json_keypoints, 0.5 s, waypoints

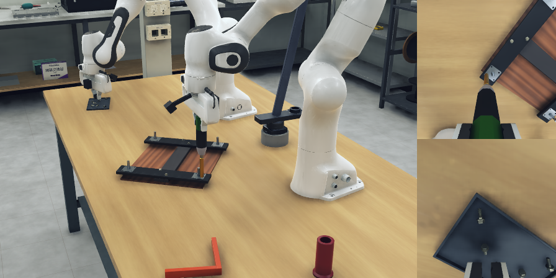R 506 -708 33, 0 0 -100, -36 93 0, 9. L 372 218 207, 1 -1 -100, 0 -100 1, 30. Camera 909 1616 789, -34 -86 -39, -93 38 -1
{"right": {"points": [505.3, -707.9, 153.3, 510.9, -721.9, 33.4, 500.3, -694.4, 33.3]}, "left": {"points": [370.6, 219.3, 326.8, 372.0, 193.1, 207.1, 371.9, 242.7, 206.5]}}

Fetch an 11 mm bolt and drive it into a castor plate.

{"right": {"points": [505.3, -708.0, 153.3, 510.9, -722.1, 33.3, 500.3, -694.3, 33.3]}, "left": {"points": [370.9, 219.4, 320.8, 372.2, 207.7, 200.9, 372.2, 227.9, 200.7]}}
